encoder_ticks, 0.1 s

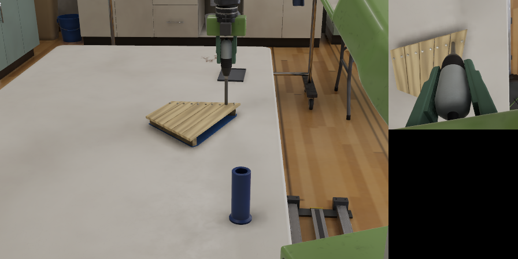R joints -1 52 73 0 55 -156, 1032 15 926, 0 0 -100, -40 -92 0, 32. Torso joints 619. Base. Camera -443 530 1381, 89 -25 -39, -28 -96 -2
2038,2634,2882,2051,2677,276,32,619,0,0,2048

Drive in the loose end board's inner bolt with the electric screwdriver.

2038,2635,2886,2050,2670,277,23,619,0,0,2048
